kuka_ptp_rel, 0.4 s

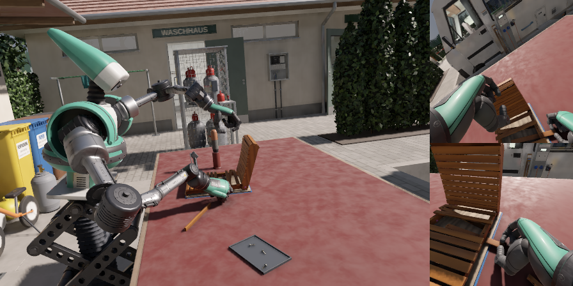R joints 44 51 -62 120 20 -49 93, 493 -53 6, 9 57 -82, 99 -15 0, 2, tips 18 34 107, 18 56 108, 6 45 63, -10 43 56, -22 42 51. L joints 121 36 -99 108 67 -67 79, 560 16 243, 10 -15 -98, -99 6 -11, 12, tips 17 -28 106, 17 -66 108, 6 -43 74, -10 -40 66, -21 -39 59. Torso joints 191. Base. Camera 359 -1144 481, 12 97 -22, 99 -14 -9

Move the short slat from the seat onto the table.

R: PTP_REL {A1 -0.41, A2 1.98, A3 0.48, A4 0.56, A5 0.92, A6 1.29, A7 -0.31}
R: GRIP(0.0)
